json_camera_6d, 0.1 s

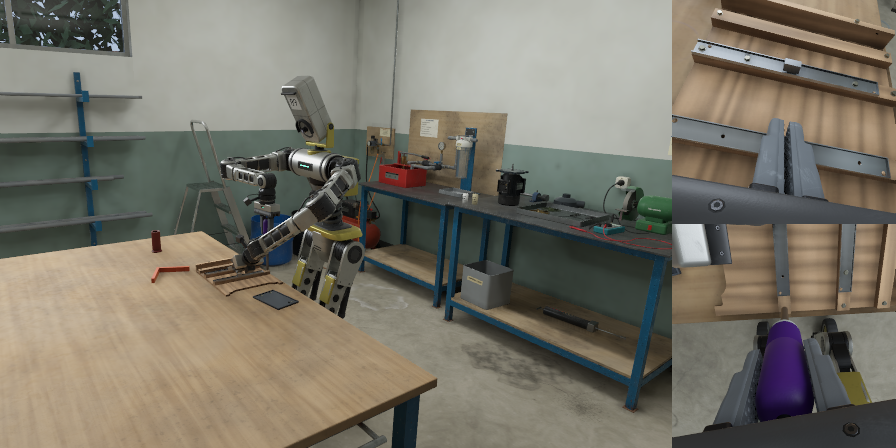R -281 32 1930, -4 97 24, -72 -19 67, 33. L -384 181 1891, -48 42 77, 81 -13 57, 3. Base. Camera 708, 3 -97 -25
{"right": {"position": [-0.281, 0.032, 1.930], "rotation": [-0.698, 0.144, -0.702, -0.715, -0.194, 0.671], "gripper": 0.033}, "left": {"position": [-0.384, 0.181, 1.891], "rotation": [-0.341, -0.897, 0.282, 0.810, -0.129, 0.572], "gripper": 0.003}, "base": [0.000, 0.000, 0.000]}

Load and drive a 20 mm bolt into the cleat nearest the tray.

{"right": {"position": [-0.282, 0.039, 1.933], "rotation": [-0.699, 0.146, -0.701, -0.714, -0.197, 0.672], "gripper": 0.024}, "left": {"position": [-0.385, 0.181, 1.890], "rotation": [-0.341, -0.897, 0.282, 0.810, -0.129, 0.572], "gripper": 0.006}, "base": [0.000, 0.000, 0.000]}
